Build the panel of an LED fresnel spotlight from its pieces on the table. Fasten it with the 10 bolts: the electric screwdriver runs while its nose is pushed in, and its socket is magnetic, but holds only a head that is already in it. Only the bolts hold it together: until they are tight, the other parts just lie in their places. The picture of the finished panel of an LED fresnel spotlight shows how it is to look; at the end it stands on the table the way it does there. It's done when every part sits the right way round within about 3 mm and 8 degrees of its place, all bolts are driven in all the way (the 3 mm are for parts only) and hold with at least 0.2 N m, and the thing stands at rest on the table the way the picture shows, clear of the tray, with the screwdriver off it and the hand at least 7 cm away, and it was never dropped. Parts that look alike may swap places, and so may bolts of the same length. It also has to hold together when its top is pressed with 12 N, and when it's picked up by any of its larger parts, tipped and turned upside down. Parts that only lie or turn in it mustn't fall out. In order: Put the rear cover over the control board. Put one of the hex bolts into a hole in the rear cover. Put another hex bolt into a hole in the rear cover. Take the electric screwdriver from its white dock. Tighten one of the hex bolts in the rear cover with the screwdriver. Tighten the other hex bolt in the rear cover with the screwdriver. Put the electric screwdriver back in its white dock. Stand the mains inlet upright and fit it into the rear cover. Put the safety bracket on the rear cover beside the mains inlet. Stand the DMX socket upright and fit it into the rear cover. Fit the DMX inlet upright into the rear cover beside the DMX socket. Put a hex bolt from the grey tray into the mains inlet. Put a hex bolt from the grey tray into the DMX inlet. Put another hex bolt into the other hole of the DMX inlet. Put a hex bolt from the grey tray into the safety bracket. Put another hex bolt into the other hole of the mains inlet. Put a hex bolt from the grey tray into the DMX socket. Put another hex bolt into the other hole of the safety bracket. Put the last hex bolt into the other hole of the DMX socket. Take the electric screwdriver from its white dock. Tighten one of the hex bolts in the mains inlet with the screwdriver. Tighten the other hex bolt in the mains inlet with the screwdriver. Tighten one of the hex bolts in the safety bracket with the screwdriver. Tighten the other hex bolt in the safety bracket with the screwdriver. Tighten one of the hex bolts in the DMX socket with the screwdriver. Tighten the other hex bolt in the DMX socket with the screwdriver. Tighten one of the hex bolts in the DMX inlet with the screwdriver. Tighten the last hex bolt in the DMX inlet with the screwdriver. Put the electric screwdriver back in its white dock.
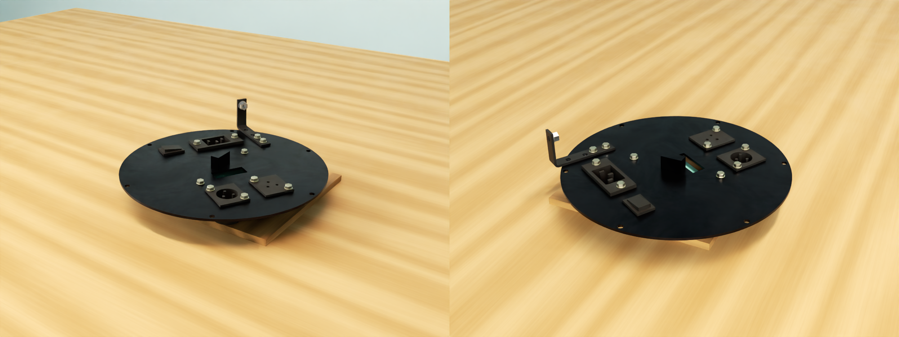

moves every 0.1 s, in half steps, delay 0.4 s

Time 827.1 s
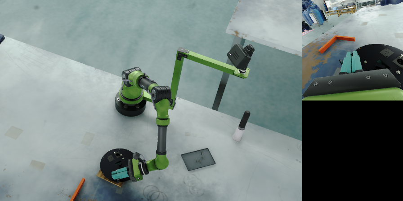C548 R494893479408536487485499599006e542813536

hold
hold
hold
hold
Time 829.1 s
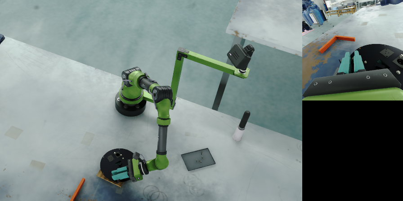C548 R494893479408536487485499599012e543814537

hold
hold
hold
hold
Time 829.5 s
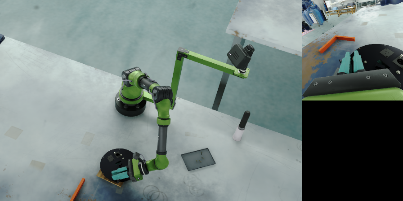C548 R494893479408536487485499599012e543814537

hold
hold
hold
hold
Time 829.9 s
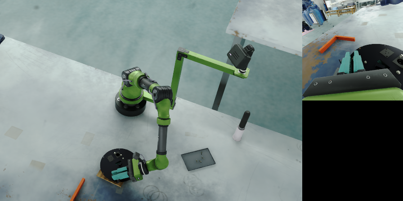C548 R494893479408536487485499599012e543814537

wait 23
R500498500
R500486500
R504474501
R524476505497502492500
R550486510494504483500
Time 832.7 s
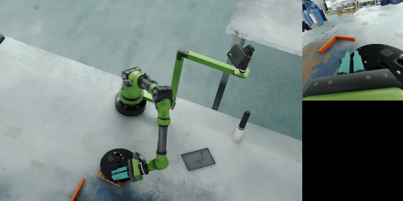C548 R494893479408536487485499599012e543814537

R575498516493506474500
R593506521491508469505
R600508523489508466500
R602510524489510466500e492476516
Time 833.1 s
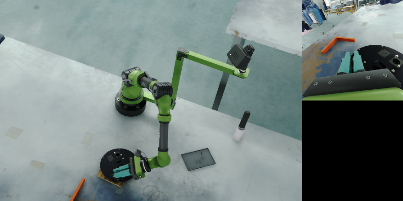C548 R497889480409539487486501599012e543810539

R601510526490512464500
R599508527492512465500
R601508528493510467500
R602510531493512467500
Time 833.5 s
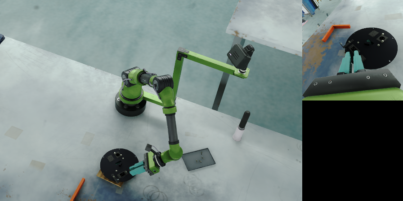C548 R517890484420558488493511599017e543804544

R601508532494514466500
R599508532494514466500e487492499
R599508532496514466500
R599506534496514466500
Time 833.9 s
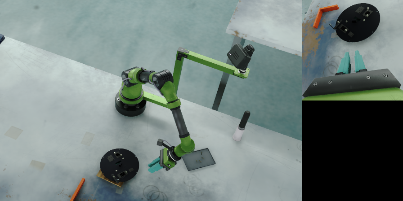C548 R539892490436576490505517598017e542800547

R599504538498516467500
R599504538500516468500
R599504538500516466500
R598504542500516466500
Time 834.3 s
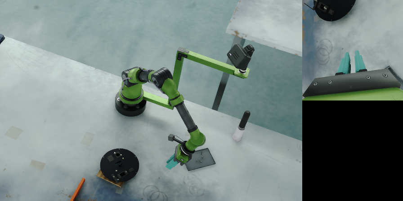C548 R558893496453588492518518597017e541799548

R595504543500516466500
R593504542501516468500
R583508536502514473500
R566512530502510477500
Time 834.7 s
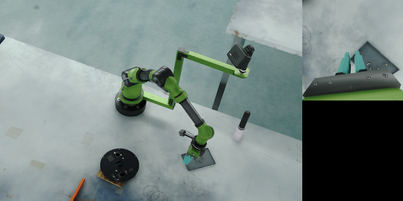C548 R582894506478597496535512593017e542798549

R537520516501506485500
R512524507
R500516500
R500506500
